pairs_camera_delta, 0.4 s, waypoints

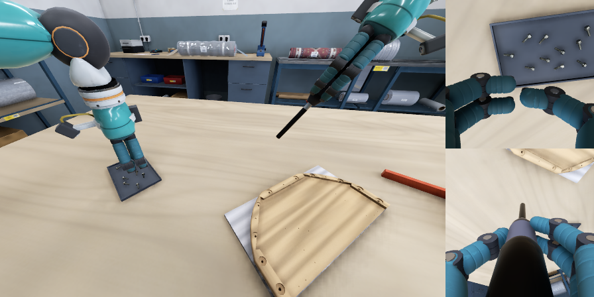R 197 -115 291, -44 67 59, -52 34 -78, 19, tips 0 -18 144, 12 18 145, -12 18 145. L -203 35 354, 1 79 61, -54 -52 67, 3, tips 0 9 125, 12 -12 127, -12 -12 127. Base. Head 12 36. Camera 298, 0 -81 -59

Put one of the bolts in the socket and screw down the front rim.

R: position x=+0 y=-1 z=-1 rotation rx=-0.1 ry=+0.0 rz=+0.0 grip=-15 thumb thumb_x=+0 thumb_y=+27 thumb_z=-14 index index_x=+0 index_y=-23 index_z=-10 middle middle_x=+0 middle_y=-22 middle_z=-9 | L: position x=+1 y=+18 z=+23 rotation rx=+0.7 ry=+30.2 rz=+23.4 grip=+5 thumb thumb_x=+0 thumb_y=+2 thumb_z=+3 index index_x=+0 index_y=-1 index_z=+2 middle middle_x=+0 middle_y=-1 middle_z=+2 | base forward=+0 left=+0 turn_left=+0.0 | head pan=-0.1 tilt=+0.0
